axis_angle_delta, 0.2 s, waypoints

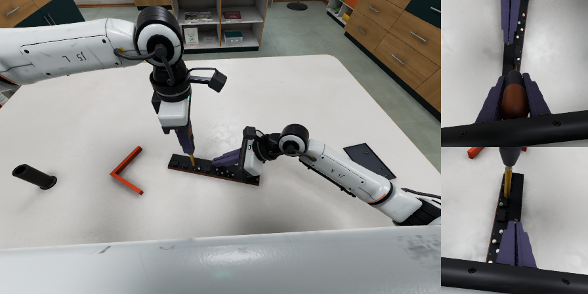R 410 -7 32, 19 69 -70, 97 -26 0, 2. L 407 71 156, 0 0 -100, -100 0 0, 32. Base. Camera 139 -4 526, 56 -3 -83, -5 -100 0

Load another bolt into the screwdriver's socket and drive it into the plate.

right position: 0.0 -0.1 -0.7; rotation: -0.86 0.51 0.02 0.9; gripper: 0.0
left position: 0.0 0.0 -0.6; rotation: -0.95 -0.30 -0.01 0.3; gripper: 2.2
base: 0.0 0.0 0.0
